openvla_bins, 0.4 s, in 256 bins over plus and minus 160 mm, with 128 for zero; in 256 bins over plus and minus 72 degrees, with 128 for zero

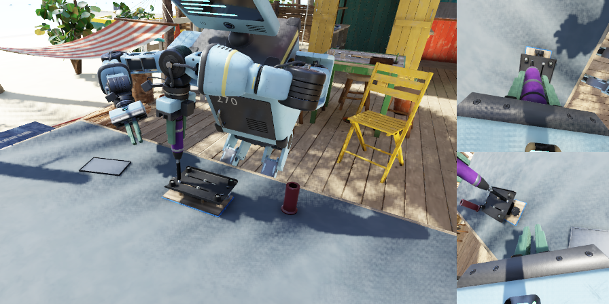R -303 -40 994, 36 90 -24, -93 35 -8, 11. L -145 -42 839, -9 87 49, 48 -39 79, 33. Base. Camera 566, 4 -88 -47

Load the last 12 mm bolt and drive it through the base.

128 128 128 128 128 128 25 128 132 130 128 128 129 1 128 128 128
